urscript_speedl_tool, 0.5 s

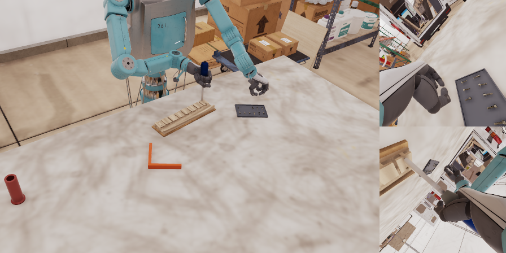R 133 903 1391, 27 6 -96, 96 2 27, 0, tips 37 63 103, 19 34 73, 5 33 72. L 392 1007 1472, -1 100 0, -92 -1 -39, 0, tips 18 -36 106, 19 -58 108, 6 -44 74. Base. Camera 1060, 4 64 77, 100 -6 0

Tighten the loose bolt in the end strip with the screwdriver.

speedl(in_tool([0.004, 0.001, 0.001, 0.00, 0.00, 0.00]), a=5) # right
rq_move(255) # right
set_thumb([0.000, 0.000, 0.000]) # right
set_index([0.000, 0.000, 0.000]) # right
set_middle([0.000, 0.000, 0.000]) # right
speedl(in_tool([0.000, 0.000, 0.000, 0.00, 0.00, 0.00]), a=5) # left
rq_move(255) # left
set_thumb([0.000, 0.000, 0.000]) # left
set_index([0.000, 0.000, 0.000]) # left
set_middle([0.000, 0.000, 0.000]) # left
set_base([0.000, 0.000, 0.000])
